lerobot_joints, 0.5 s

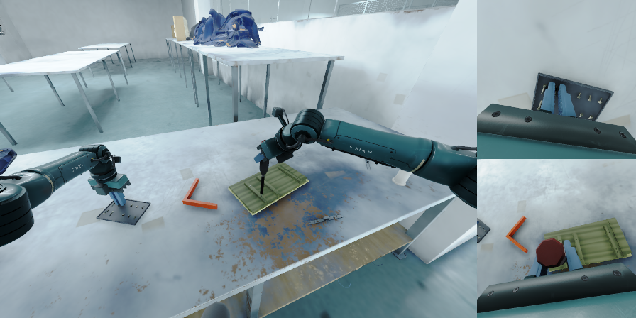R joints 85 45 -83 100 -113 58 32, 588 -136 960, 57 31 -76, 48 -88 1, 30. L joints 79 27 -101 26 -80 74 -16, 620 382 775, 0 0 -100, -24 -97 0, 9. Torso joints 344. Base. Camera 117 -9 1289, 82 -8 -57, -10 -99 0
{"right_j1.pos": 84.5, "right_j2.pos": 45.0, "right_j3.pos": -82.9, "right_j4.pos": 100.5, "right_j5.pos": -113.3, "right_j6.pos": 58.5, "right_j7.pos": 31.6, "right_grip.pos": 27, "left_j1.pos": 78.9, "left_j2.pos": 27.0, "left_j3.pos": -100.7, "left_j4.pos": 25.5, "left_j5.pos": -80.2, "left_j6.pos": 74.2, "left_j7.pos": -16.1, "left_grip.pos": 8, "t1.pos": 343.6, "forward.pos": 0.0, "left.pos": 0.0, "turn_left.pos": 0.0}

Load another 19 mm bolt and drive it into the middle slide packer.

{"right_j1.pos": 84.6, "right_j2.pos": 44.9, "right_j3.pos": -82.9, "right_j4.pos": 100.4, "right_j5.pos": -113.0, "right_j6.pos": 58.6, "right_j7.pos": 31.5, "right_grip.pos": 0, "left_j1.pos": 78.6, "left_j2.pos": 26.6, "left_j3.pos": -100.6, "left_j4.pos": 24.6, "left_j5.pos": -80.0, "left_j6.pos": 74.1, "left_j7.pos": -16.6, "left_grip.pos": 0, "t1.pos": 343.5, "forward.pos": 0.0, "left.pos": -0.2, "turn_left.pos": 0.0}
